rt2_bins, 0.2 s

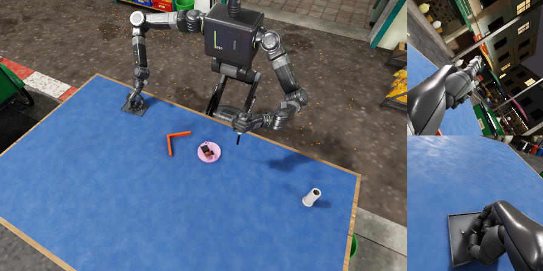R 489 -386 -1, 16 30 -94, 88 -47 0, 5, tips 17 32 106, 18 62 108, 6 43 74, -10 40 66, -22 39 60. L 552 219 338, 2 -98 21, -99 -4 -11, 0, tips 65 -95 79, 22 -48 87, 5 -41 80, -11 -37 76, -29 -47 75. Base. Camera 1176 413 1065, -52 -27 -81, -45 89 -1

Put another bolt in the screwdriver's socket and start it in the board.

0 128 128 127 128 128 128 255 128 132 128 128 124 128 128 128 128 128 128 128 128 128 128 128 128 128 128 128 128 255 128 128 128 128 128 128 128 128 128 128 128 128 128 128 128 128 128 128
